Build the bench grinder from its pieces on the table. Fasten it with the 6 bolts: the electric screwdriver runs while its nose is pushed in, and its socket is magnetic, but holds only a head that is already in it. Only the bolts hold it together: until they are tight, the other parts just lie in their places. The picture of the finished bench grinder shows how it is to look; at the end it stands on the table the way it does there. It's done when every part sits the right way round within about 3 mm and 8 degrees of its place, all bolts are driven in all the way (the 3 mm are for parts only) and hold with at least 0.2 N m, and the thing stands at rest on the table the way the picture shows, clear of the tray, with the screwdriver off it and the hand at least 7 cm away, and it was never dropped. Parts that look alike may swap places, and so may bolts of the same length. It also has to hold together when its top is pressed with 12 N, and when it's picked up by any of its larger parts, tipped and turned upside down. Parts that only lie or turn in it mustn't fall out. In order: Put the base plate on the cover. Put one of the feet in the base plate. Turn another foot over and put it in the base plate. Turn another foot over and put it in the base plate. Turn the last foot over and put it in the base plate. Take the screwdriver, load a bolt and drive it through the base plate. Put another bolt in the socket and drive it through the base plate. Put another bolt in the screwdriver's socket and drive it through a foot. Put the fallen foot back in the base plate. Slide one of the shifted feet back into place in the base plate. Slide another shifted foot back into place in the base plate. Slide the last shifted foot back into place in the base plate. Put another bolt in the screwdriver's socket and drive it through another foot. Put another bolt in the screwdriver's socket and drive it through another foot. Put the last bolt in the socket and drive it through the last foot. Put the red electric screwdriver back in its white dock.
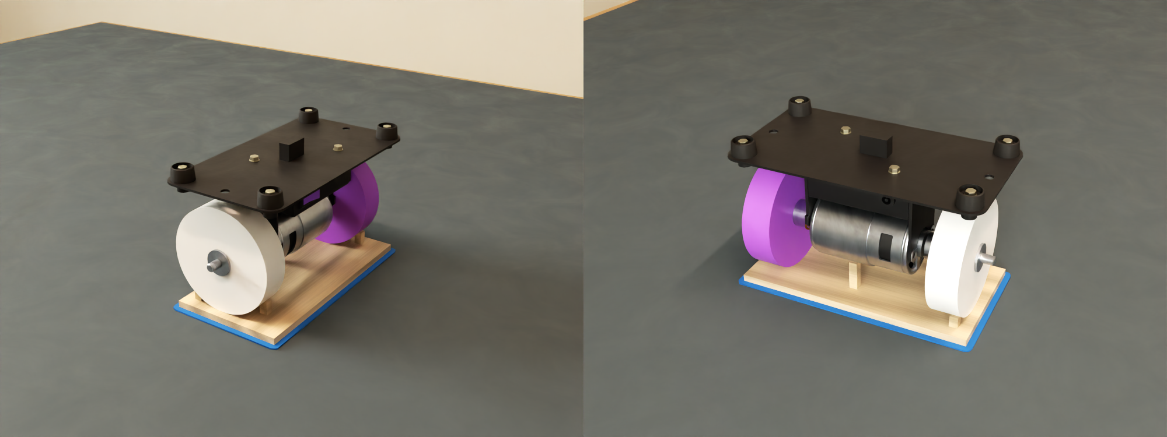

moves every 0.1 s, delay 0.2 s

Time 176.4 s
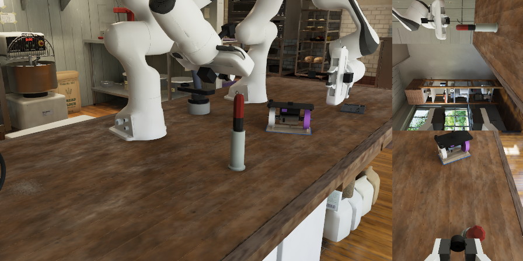C518 R523532476552561560575500434015e456431534 L611546544435500424500600500026e605449643

R547496522509501492500
R546498524508501492500
R545500524508501492500
R544500524508500493500
R543501525508500493500
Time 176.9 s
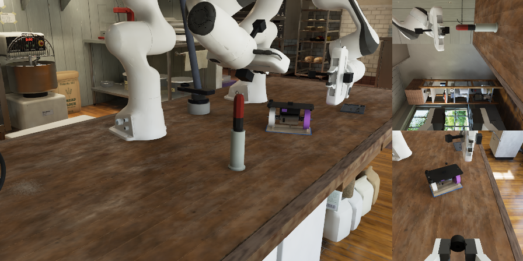C518 R545531486558546567576500435015e462432531 L611546544435500424500600500026e605449643

R543502527508501493500
R543505529508501493500
R542507530508501493500
R541509532507501493500
R541510532507501494500
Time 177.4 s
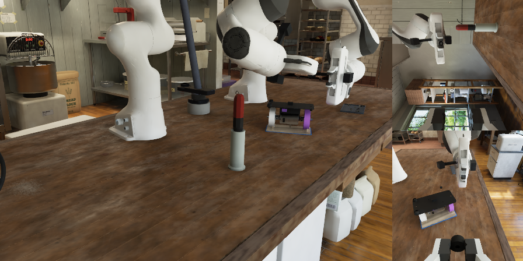C518 R567532501562528573576501435015e472435527 L611546544435500424500600500026e605449643

R540512532507501494500
R538513533506501494500
R536514534506501494500
R535515536506501495500
R534516536506501496500
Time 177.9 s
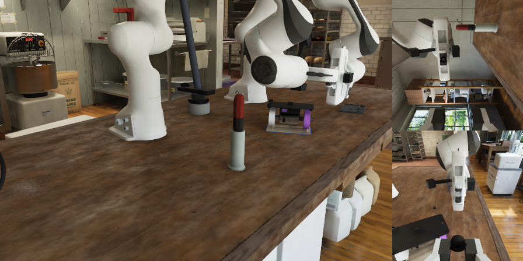C518 R588537518565513575576500435015e486441523 L611546544435500424500600500026e605449643

R532516537505501496500
R528514533504501497500
R524510529503501498500
R518506520501501498500
R512503514
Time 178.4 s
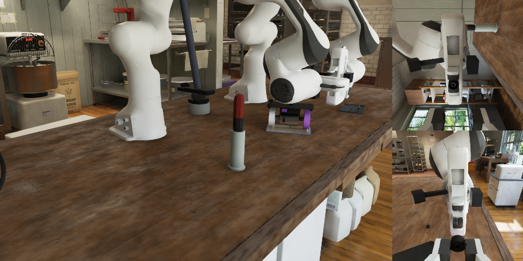C518 R604545536565501576576501435015e500449521 L611546544435500424500600500026e605449643

R506501506500501500500
hold
R501500500
hold
hold
hold
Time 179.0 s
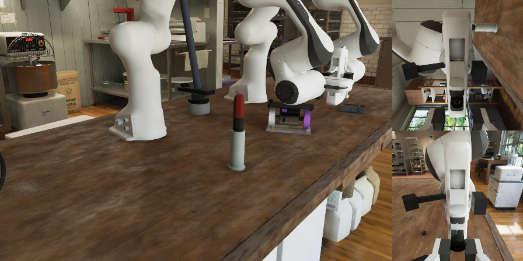C518 R609546541566500575575501434015e503452522 L611546544435500424500600500026e605449643

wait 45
L499500498
L498500496
L496500495
L496500496
L497500496
L498500496
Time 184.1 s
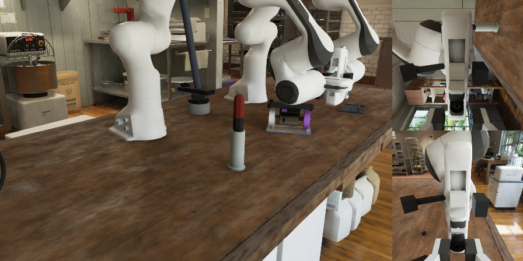C518 R609546541566500575575500434015e503452522 L609545543435500424500600500026e604450642

L498500497
hold
hold
L500500500500500500474
hold
hold
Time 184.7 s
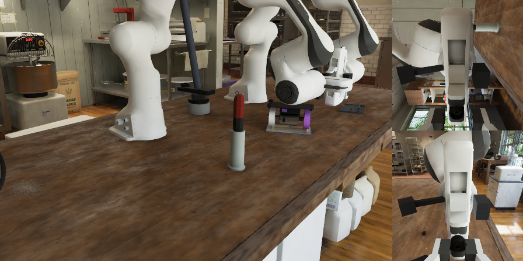C518 R609546541566500575575500434015e503452522 L609546541435500424500600500026e604450642

hold
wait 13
R500500500500500500515
R500500500500500500511
hold
hold
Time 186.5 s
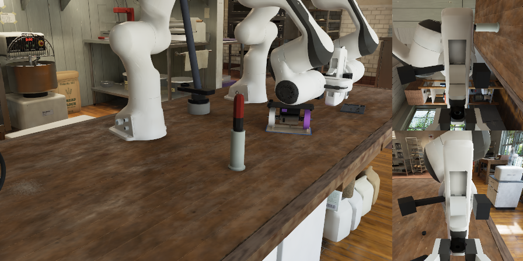C518 R609546541566500575575500434020e503452522 L609545541435500424500600500014e604450642

hold
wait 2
R498500498
R494500494
R488498486 L502499503
R482497479 L506499508
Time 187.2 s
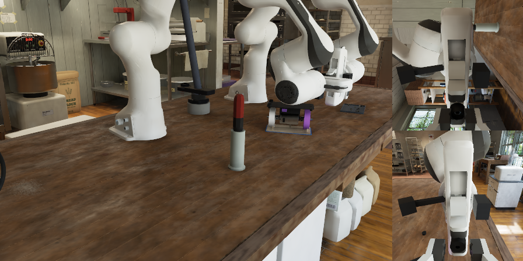C518 R608546541566501575575501434026e503452522 L609546541435500424500600500014e604450642

R478489473 L509501513504500496500
R475480470 L509504516511500490500
R475470469 L504506517519500484500
R475467471 L498509518524501480500
R476464472 L493510517526501477500
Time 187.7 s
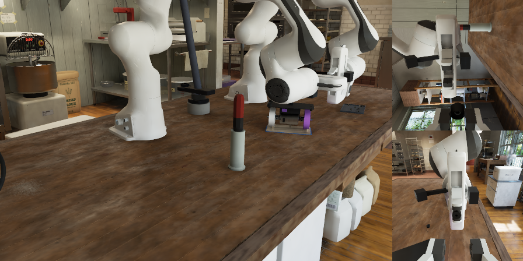C518 R599541530566501575575501434026e496447521 L612546546435509424506600507014e602447645

R476463471 L491511515527500476500
R475464470 L489511512528500476500
R472468469 L489512511528500476500
R471475469 L490511509527500477500
R473482468 L491511508525500478500
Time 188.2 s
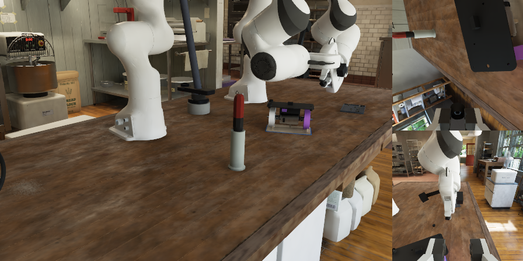C518 R585523514566501575575501434026e481438524 L609552555449564442541577549014e587438653

R475487468 L492512506523500478500
R477488471 L492514506522501479500e487502491
R479490475 L492516506521501481500
R485492483 L495518504518500484500
R491495490 L497519503513500488500e493507482
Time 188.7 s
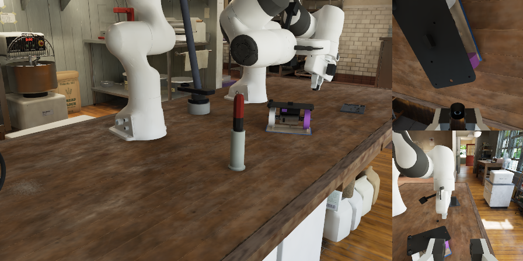C518 R571513498566501575575500434026e473436524 L604559559482596480562527573014e579437653

R496497497 L498517502507501494500
L499512501
L500508501
hold
L500500500
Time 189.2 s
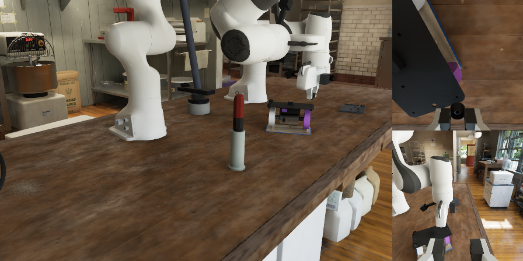C518 R567511493566500575575500434026e471436524 L603567561500600501565500576014e576440645

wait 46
L500501500
L501504499
L501506499
L500506499
L500504499
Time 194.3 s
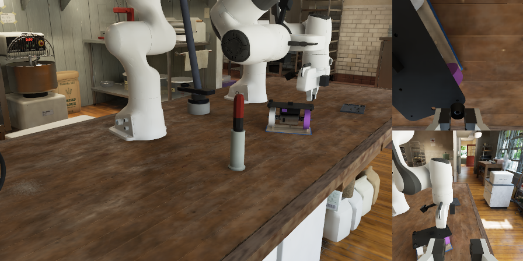C518 R567511493566500575575500434026e471436524 L603568561499600500565500576014e576440644

L500504500
L500503500
hold
L500500500500500500514
L500500500500500500512
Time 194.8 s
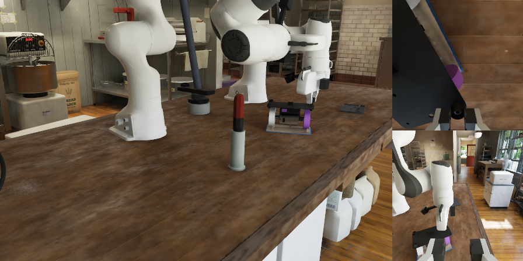C518 R567511493566500575575500434026e471436524 L603571560499600500565500576014e576441642

hold
hold
hold
hold
hold
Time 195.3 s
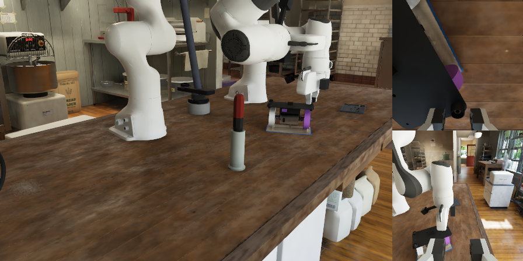C518 R567511493566500575575500434026e471436524 L603571560499600500565500576026e576441642

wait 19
L500498500
L500493500
L501485501500499500506
L502475503500498500500
L504473511500495500500
L508479526500492500500
L512492538500490500500
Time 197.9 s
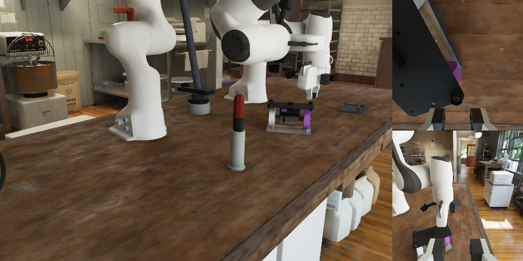C518 R567511493566500575575500434026e471436524 L603565561500600500564500577030e576439647

L514504541500488500500
L513515541501486500500
L512521538500486500500
L512524536500486500500
L511527534501486500500
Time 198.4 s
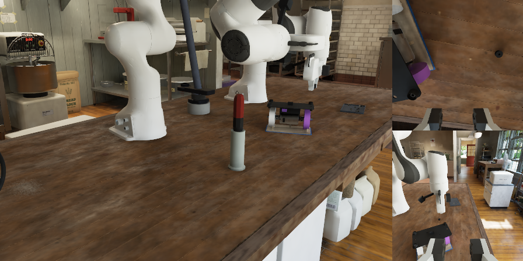C518 R567511493566500575575500434026e471436524 L609562579500600500548500588032e578434660

L509530532501487500500
L508535528500489500500
L506536522500491500500
L504532513500493499500
L502525505500496499500
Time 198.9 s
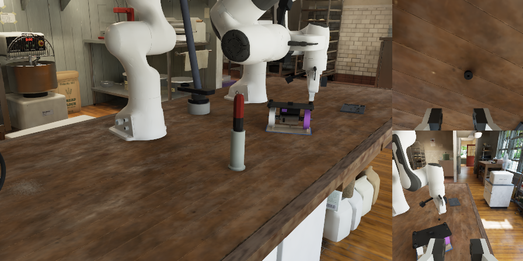C518 R567511493566500575575500434026e471436524 L615577596499600500525501597032e581436655

L500519501
L500512500
L500505500500500500500
L500501500
hold
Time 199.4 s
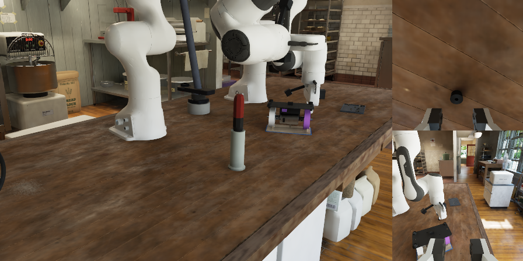C518 R567511493566500575575500434026e471436524 L616590600500600500518500598032e585442643

hold
hold
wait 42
L500502500
L499505500
L499508500
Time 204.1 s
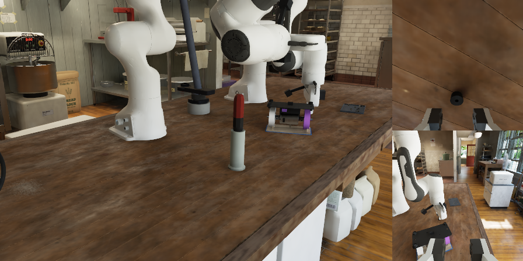C518 R567511493566500575575500434026e471436524 L616590600500600500518500598032e584442643

L500509500
L501508500
L500505499
L500503499
hold
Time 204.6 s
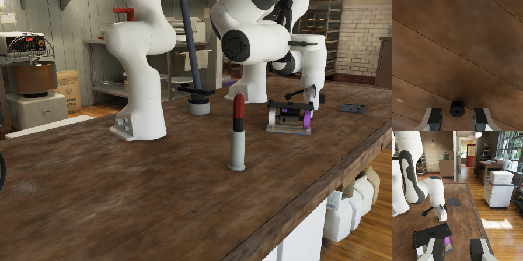C518 R567511493566500575575500434026e471436524 L616594599500600500518500598032e587444640

hold
L500500500500500500468
hold
hold
hold
hold
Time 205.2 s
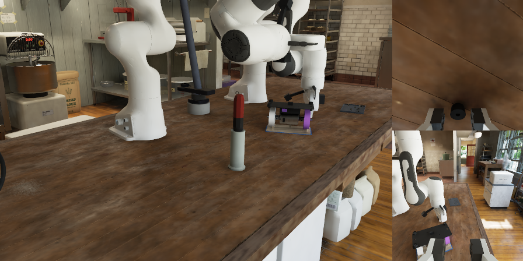C518 R567511493566500575575500434026e471436524 L616595599500600500518500598020e587445639

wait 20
R501501500 L500498500
R503503502499500498500 L500494500
R507507505497500496500 L501487499499499501500
R514511508494500493500 L501478497497497503500
R520515511491500490500 L500470494493494506500
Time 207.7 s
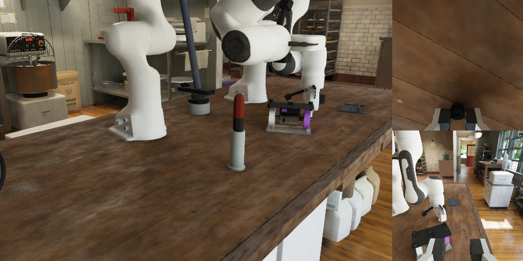C518 R567512493566500575575499434026e472436523 L616593599500600500518500598014e586444640

R526517512488500486500 L500467488490490510500
R528519510486500483500 L500467483488488514500
R528520509484501481500 L501470478487487517500
R526519509483501480500 L500473475487487518500
R524520510483500480500 L500475472487487519500
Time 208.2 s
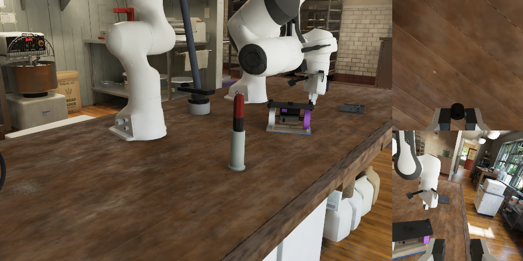C518 R578519498565500576572471437026e479439520 L616579595488598485504516599014e585437654

R522520511483500481500 L500475472487487520500
R520521513483501481500 L500477472487487522500
R516521513483501480500 L499479472487487523500
R512523517483501480500 L498482471488488523500
R508523521483501480500 L498483470489489524500
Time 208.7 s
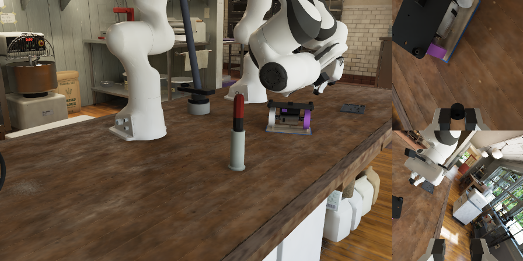C518 R591530504565500576553429454026e489445516 L616565581463583457472534590014e585435659

R504522523483501481500 L499483469490491525500
R501520527484500482500 L499483469490491526500e516510485
R501517531485500482500 L498483469490492526500
R503514532486500484500 L495484468490493525500
R506508530488500487500 L494485468491495525500
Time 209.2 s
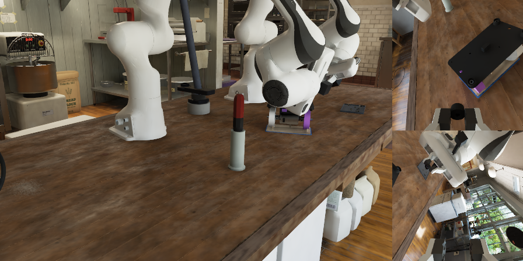C518 R595541515566499575521404481026e495449515 L615556565444552435441530575014e592438655

R510503525491500491500 L493485467492496525500
R511502520496500496500 L491487467493497524500
R511501516499500499500 L487490468493498521500
R510500511 L485494472495499516500
R508500508 L485497477496499511500
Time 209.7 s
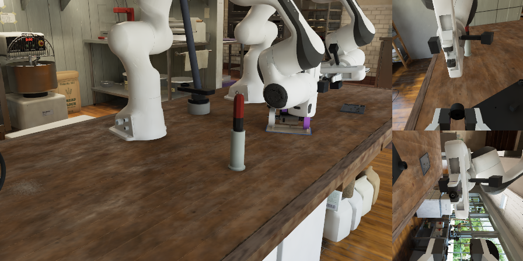C518 R598545530565500576500400500026e498450518 L611547547435515425426510566014e600445646

R504500504 L488499484
L491501490
L496500495
R500500500
hold
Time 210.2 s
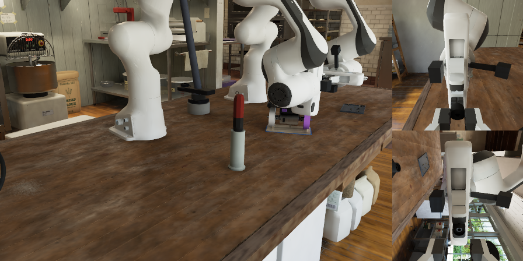C518 R602545533565500576500400500026e500450519 L605545537435500424424501565014e603450640

hold
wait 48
R502499502
R504499505
R504499506
R503500505
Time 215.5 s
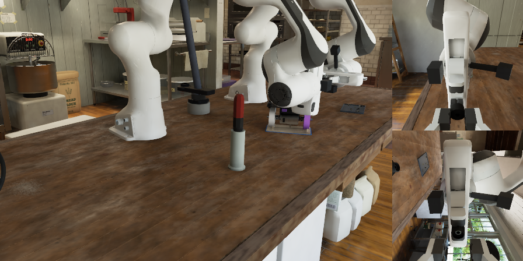C518 R602545534565500576500400499026e500450520 L604546536435500424424501565014e603450640

R503500504
R503500504
hold
R501500500
R500500499500500500474
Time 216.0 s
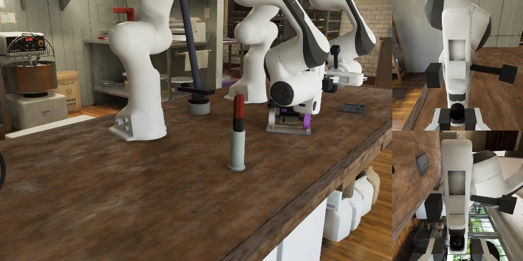C518 R604545536565500576500400499026e500451520 L604546536435500424424501565014e603450640

hold
R500500500
hold
hold
hold
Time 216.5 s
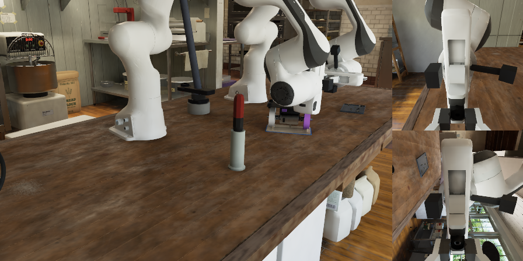C518 R604545536565500576500400499014e501451520 L604546537435500424424501565014e603450640

R500500500
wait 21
L500500500500500500514
L500500500500500500512
hold
hold
hold
hold
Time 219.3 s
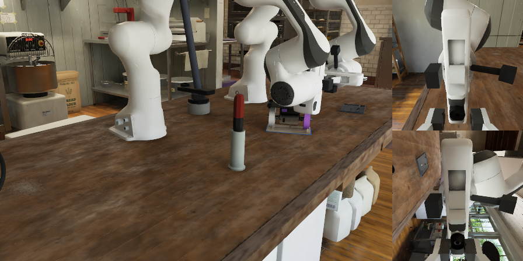C518 R604545536565500576500400499014e501451520 L604546536435500424424501565026e603450640

L501500502
L505500506
R498500498 L510500511500500498485
R495500494 L516501517499500493500
R491501491497500502500 L518502521498501486500
R489505493490500508500 L520504523497502478500
R490509499483500515500 L519505522496503473500
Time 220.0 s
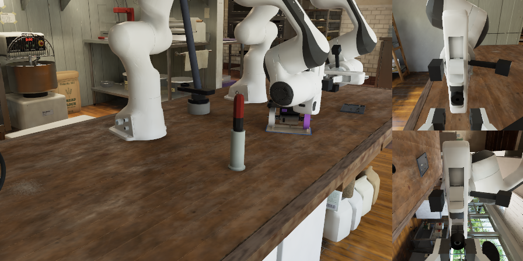C518 R603545535565500576500400499014e500450520 L608546541435502424424504565018e603449642

R494511508477500520500 L519505522495505471500
R497513512473500522500 L517506521495507471500
R500512513472500523500 L516506520495508471500
R501512512472500523500 L515507519495509470500
R501510512472500523500 L515506519496510470500
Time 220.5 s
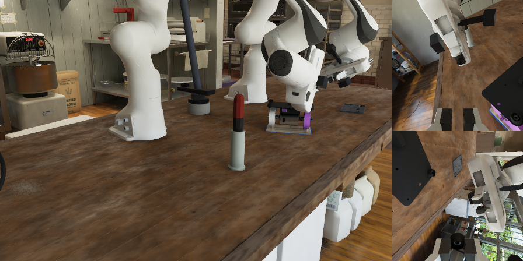C518 R599550536560540570527408530014e494443530 L618548553437526427440543567011e599444649

R502510511472500522500e504499525 L514504518496512471500
R502511511472500521500e508502529 L514504517496513472500
R502513510473500521500 L514506516496514473500
R501513510474500520500e512507526 L513506516496516474500
R500515508476500518500 L513506516496517474500
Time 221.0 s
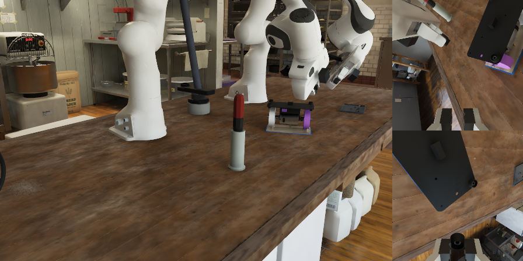C518 R599556541531587538558451565014e494442542 L626551563444551435485571569011e595439654

R499515506481499515500 L513506516496518474500
R498516502487500511500 L512506516497520475500
R499514501493500505500 L512507516498521476500
R499512501 L513506515497522476500
R500507500 L513506515497524478500
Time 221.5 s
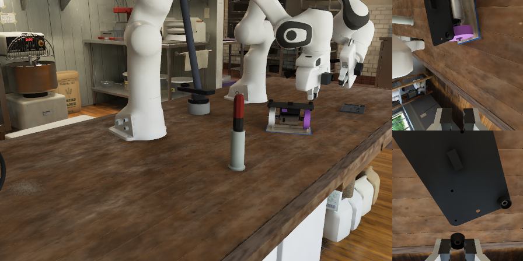C518 R599564545501600501566499575014e502447554 L633555573455573448546569556011e592437658

L512506516498524479500
L512506516499525480500
L512505516499526480500
L513506516499526481500
L513506515499527483500
